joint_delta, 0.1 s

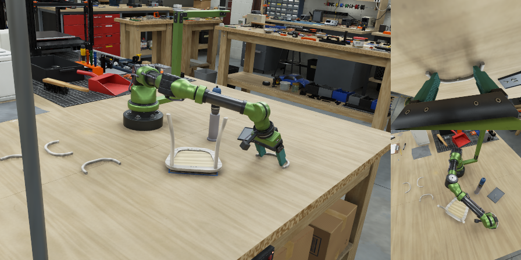R joints 28 82 74 61 -69 76 -84, 575 113 20, 5 50 -87, -99 11 0, 80. Camera 1208 -1032 596, -62 70 -36, 73 68 6

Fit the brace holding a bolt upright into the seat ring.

R499500500498500501498514
